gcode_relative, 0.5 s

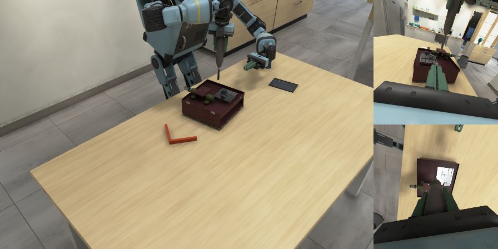R 435 -199 1095, 0 0 -100, 87 49 0, 36. L 465 0 926, -2 -100 -8, -100 2 1, 2. Base. Camera 1332 -1324 1768, -55 55 -62, 71 70 0

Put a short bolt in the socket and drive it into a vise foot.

T1 G91 G1 X13.8 Y105.9 Z20.5 A0.0 B0.0 C0.0 S0.0
T2 G91 G1 X0.0 Y0.0 Z0.0 A0.0 B0.0 C0.0 S0.0
